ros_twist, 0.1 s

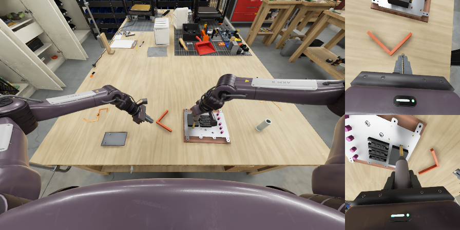R 514 -137 173, 34 15 -93, -38 92 0, 36. L 510 135 99, 0 -54 -84, -100 -7 5, 3. Base. Head 0 55. Camera 128 1 712, 57 0 -82, 0 -100 0

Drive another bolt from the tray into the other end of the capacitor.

right_twist: {linear: {x: 0.000, y: 0.000, z: 0.000}, angular: {x: 0.00, y: 0.00, z: 0.00}}
right_gripper: {position: 0.000}
left_twist: {linear: {x: 0.009, y: -0.037, z: 0.018}, angular: {x: -0.07, y: -0.09, z: -0.19}}
left_gripper: {position: 0.000}
cmd_vel: {linear: {x: 0.000, y: 0.000}, angular: {z: 0.00}}
head: {pan: 0.00, tilt: 0.00}
